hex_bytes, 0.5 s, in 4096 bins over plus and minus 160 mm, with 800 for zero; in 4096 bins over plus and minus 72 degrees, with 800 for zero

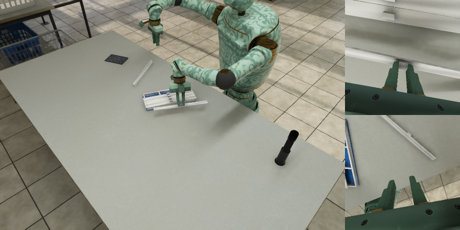R -111 740 1420, 0 100 0, -52 0 85, 30. L 39 893 1010, 7 93 -36, 98 0 19, 17. Base. Camera 965, -1 70 72, 100 1 0

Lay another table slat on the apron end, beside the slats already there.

800800800800800800BA8D006555FA7E27FF7B6FFF800800800
